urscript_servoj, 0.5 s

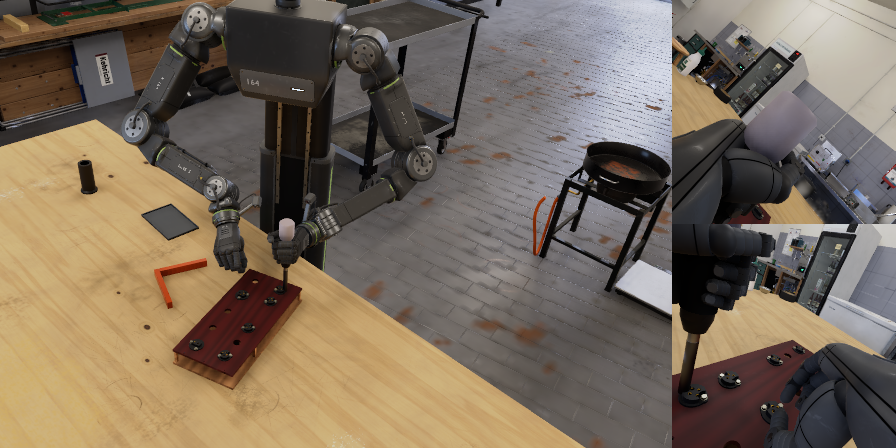R joints 30 26 -73 98 -7 -44 84, 469 35 848, 16 41 -90, 96 15 24, 2, tips 14 29 90, 15 50 92, 5 37 62, -8 34 55, -18 33 50. L joints 4 35 -46 98 -108 -29 -138, 486 87 951, 50 -86 5, -85 -50 -13, 0, tips 30 -55 85, 17 -31 59, 5 -29 59, -8 -26 56, -18 -25 53. Torso joints 817. Base. Camera 1541 431 1787, -81 -14 -57, -22 97 8
servoj([0.5279, 0.4585, -1.2815, 1.7170, -0.1297, -0.7635, 1.4736]) # right
rq_move(247) # right
set_thumb([0.014, 0.029, 0.090]) # right
set_index([0.015, 0.050, 0.092]) # right
set_middle([0.005, 0.037, 0.062]) # right
set_ring([-0.008, 0.034, 0.055]) # right
set_little([-0.018, 0.033, 0.050]) # right
servoj([0.0630, 0.6128, -0.8054, 1.7136, -1.8785, -0.5138, -2.4023]) # left
rq_move(255) # left
set_thumb([0.030, -0.055, 0.085]) # left
set_index([0.017, -0.031, 0.059]) # left
set_middle([0.005, -0.029, 0.059]) # left
set_ring([-0.008, -0.026, 0.056]) # left
set_little([-0.018, -0.025, 0.053]) # left
set_torso([0.817])
set_base([0.000, 0.000, 0.0000])

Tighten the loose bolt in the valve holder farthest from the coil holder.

servoj([0.5262, 0.4600, -1.2811, 1.7209, -0.1321, -0.7654, 1.4743]) # right
set_thumb([0.015, 0.029, 0.090]) # right
servoj([0.0302, 0.5878, -0.7662, 1.7371, -1.8421, -0.5250, -2.4639]) # left
set_thumb([0.028, -0.058, 0.083]) # left
set_index([0.017, -0.039, 0.046]) # left
set_middle([0.004, -0.037, 0.048]) # left
set_ring([-0.009, -0.035, 0.044]) # left
set_little([-0.018, -0.033, 0.038]) # left
set_base([0.000, 0.000, 0.0003])
